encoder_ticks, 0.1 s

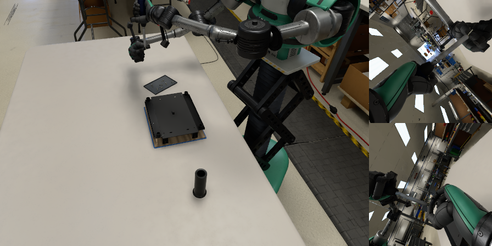R joints 29 31 -3 48 133 -96 2, 484 -278 243, -37 87 32, 92 40 -2, 0, tips 19 41 106, 19 53 108, 6 45 62, -10 43 56, -22 42 51. L joints 90 -2 -92 70 -56 6 49, 537 -319 389, 78 -62 -6, 62 77 13, 0, tips 35 -64 103, 20 -38 68, 6 -37 68, -9 -33 63, -22 -31 61. Torso joints 310. Base. Camera 865 750 819, -36 -64 -68, -88 48 1
2383,2403,2016,2599,3564,958,2073,0,19,41,106,19,53,108,6,45,62,-10,43,56,-22,42,51,3067,2028,1001,2842,1415,2111,2601,0,35,-64,103,20,-38,68,6,-37,68,-9,-33,63,-22,-31,61,310,0,0,2048

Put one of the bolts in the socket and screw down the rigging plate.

2403,2401,2006,2570,3558,936,2067,0,19,46,104,20,48,104,6,45,62,-10,43,55,-21,41,51,3070,2027,999,2841,1417,2112,2604,0,35,-65,102,21,-45,59,5,-46,58,-10,-43,51,-23,-41,47,310,0,0,2048
